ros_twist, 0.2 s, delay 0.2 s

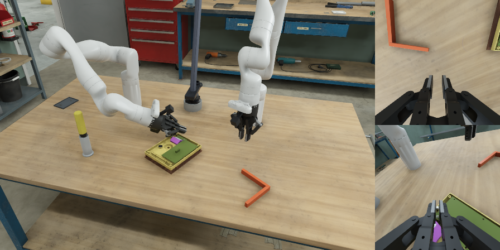R 370 41 109, -41 77 -50, 91 33 -23, 6. L 401 312 150, 2 0 -100, -44 -90 -1, 18. Camera 1350 345 812, -80 -22 -55, -26 96 -1

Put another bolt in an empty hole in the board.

right_twist: {linear: {x: 0.023, y: 0.078, z: -0.072}, angular: {x: 0.28, y: -0.28, z: 0.21}}
right_gripper: {position: 0.000}
left_twist: {linear: {x: 0.000, y: 0.000, z: 0.000}, angular: {x: 0.00, y: 0.00, z: 0.00}}
left_gripper: {position: 0.018}
